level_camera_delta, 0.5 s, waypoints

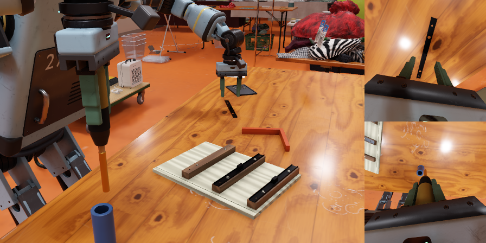R -124 174 484, 0 100 0, -10 0 -100, 32. L 180 408 1314, 0 100 0, -100 0 -7, 50. Base. Camera 471, -1 37 93, 100 2 0

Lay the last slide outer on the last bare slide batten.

R500499500500500500468 L501516491500501500483
